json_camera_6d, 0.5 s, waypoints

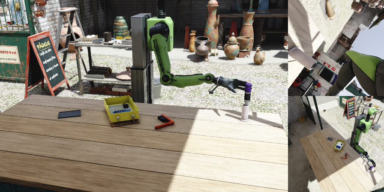R 601 -32 1806, 43 40 -81, 90 -11 42, 96, tips 15 -12 123, 21 106 124, 4 106 125, -12 107 121. Base. Camera 1590, -3 -93 -37
{"arm": {"position": [0.601, -0.032, 1.806], "rotation": [-0.074, 0.911, 0.406, 0.901, -0.113, 0.419], "gripper": 0.096, "thumb": [0.015, -0.012, 0.123], "index": [0.021, 0.106, 0.124], "middle": [0.004, 0.106, 0.125], "ring": [-0.012, 0.107, 0.121]}, "base": [0.000, 0.000, 0.000]}

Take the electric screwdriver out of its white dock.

{"arm": {"position": [0.611, -0.029, 1.789], "rotation": [-0.073, 0.906, 0.417, 0.912, -0.109, 0.395], "gripper": 0.096, "thumb": [0.015, -0.012, 0.123], "index": [0.021, 0.106, 0.124], "middle": [0.004, 0.106, 0.125], "ring": [-0.012, 0.106, 0.122]}, "base": [0.000, 0.000, 0.000]}
